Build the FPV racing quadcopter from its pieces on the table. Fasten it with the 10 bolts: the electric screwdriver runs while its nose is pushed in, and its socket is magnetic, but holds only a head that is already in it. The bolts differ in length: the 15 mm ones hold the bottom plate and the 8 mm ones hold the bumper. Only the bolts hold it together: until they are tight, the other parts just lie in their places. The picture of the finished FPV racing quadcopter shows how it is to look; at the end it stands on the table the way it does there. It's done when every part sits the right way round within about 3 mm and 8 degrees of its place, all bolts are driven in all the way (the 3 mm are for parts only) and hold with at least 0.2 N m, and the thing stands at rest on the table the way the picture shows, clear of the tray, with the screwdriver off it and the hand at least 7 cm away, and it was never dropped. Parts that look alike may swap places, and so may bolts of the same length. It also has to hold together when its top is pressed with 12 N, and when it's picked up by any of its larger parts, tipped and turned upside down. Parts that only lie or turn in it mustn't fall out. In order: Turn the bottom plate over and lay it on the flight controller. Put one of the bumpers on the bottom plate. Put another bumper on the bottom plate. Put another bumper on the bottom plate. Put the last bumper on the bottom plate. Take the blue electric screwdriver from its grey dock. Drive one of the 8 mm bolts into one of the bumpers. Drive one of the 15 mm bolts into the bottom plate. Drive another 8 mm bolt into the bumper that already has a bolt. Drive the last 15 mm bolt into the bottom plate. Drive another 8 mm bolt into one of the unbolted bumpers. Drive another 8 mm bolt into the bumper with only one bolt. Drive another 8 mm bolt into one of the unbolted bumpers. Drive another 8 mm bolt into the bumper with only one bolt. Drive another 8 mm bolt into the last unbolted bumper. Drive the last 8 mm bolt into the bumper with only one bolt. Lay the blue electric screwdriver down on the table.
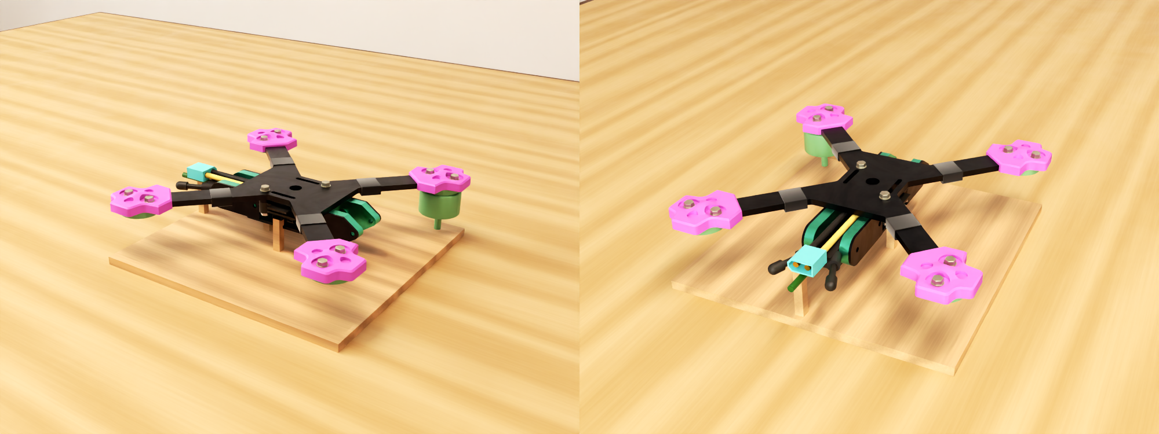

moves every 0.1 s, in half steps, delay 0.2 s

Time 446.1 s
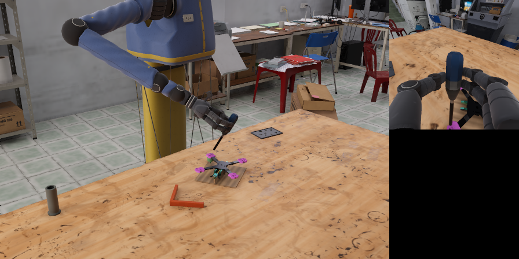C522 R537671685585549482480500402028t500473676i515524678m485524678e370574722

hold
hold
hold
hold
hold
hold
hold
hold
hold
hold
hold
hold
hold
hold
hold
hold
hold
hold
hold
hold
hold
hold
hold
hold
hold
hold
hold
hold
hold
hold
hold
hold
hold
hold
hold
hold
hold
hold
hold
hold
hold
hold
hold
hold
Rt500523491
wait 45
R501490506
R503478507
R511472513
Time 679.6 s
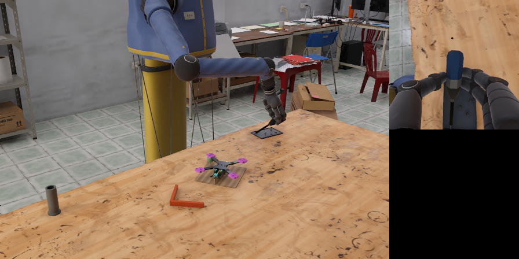C522 R613705791530592524544509411028t500474676i515524678m485524678e492615721

R518482509
R523484507e520506510
R525486501
R523490498
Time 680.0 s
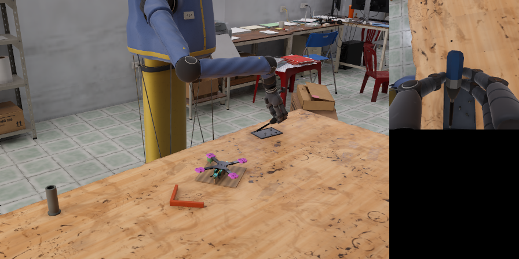C522 R617702792530592524544509410028t500474676i515524678m485524678e494617724

hold
hold
hold
R501496502
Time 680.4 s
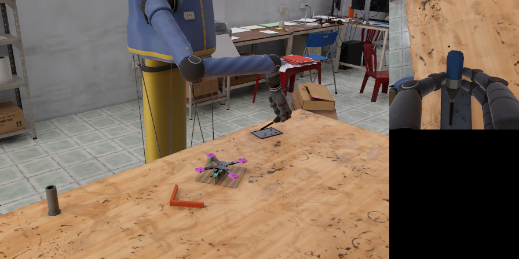C522 R620701791529593524544509410028t500474676i515524678m485524678e497616724

hold
hold
hold
hold
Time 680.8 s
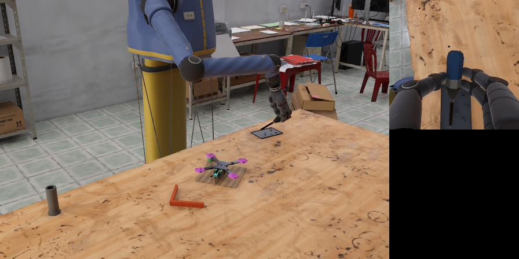C522 R620701791530593524543509410028t500474676i515524678m485524678e497617724

hold
hold
hold
hold
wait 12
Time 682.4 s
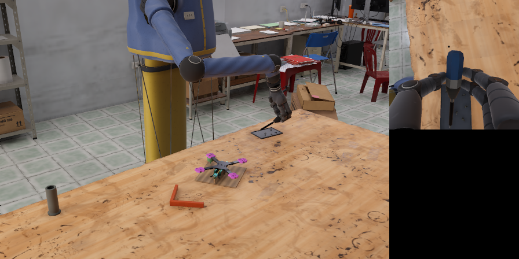C522 R620701791530593524543509410028t500474676i515524678m485524678e497617724

hold
hold
hold
hold
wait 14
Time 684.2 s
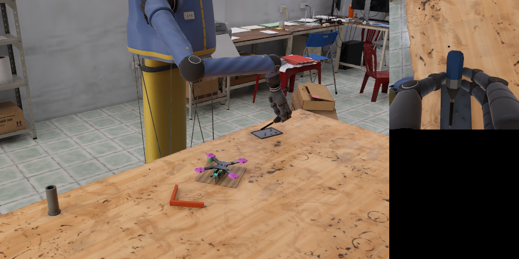C522 R620701791530593524543509410028t500474676i515524678m485524678e497617724

hold
hold
hold
hold
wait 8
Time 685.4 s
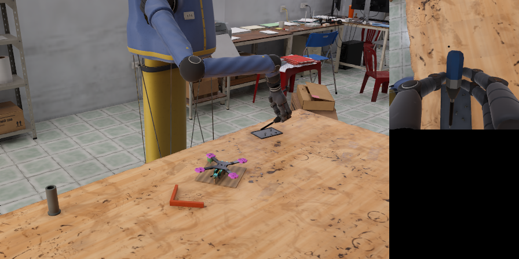C522 R620701791530593524543509410028t500474676i515524678m485524678e497617724

hold
hold
hold
hold
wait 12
